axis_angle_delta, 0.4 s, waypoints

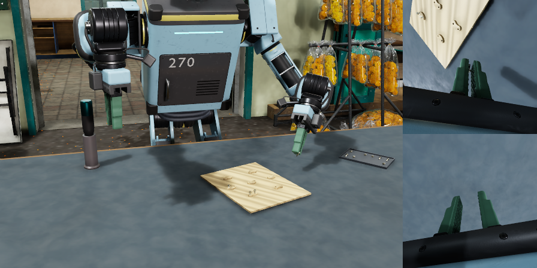R 680 -321 238, 1 0 -100, 96 27 1, 26. L 548 201 73, 42 -43 -80, -50 63 -60, 6. Base. Camera 1589 -350 513, -92 23 -32, 24 97 0

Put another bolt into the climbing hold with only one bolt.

right position: 0.0 0.0 0.0; rotation: 0.12 0.85 0.51 0.9
left position: 2.7 -8.8 -0.6; rotation: 0.57 -0.23 -0.79 30.0; gripper: 0.6
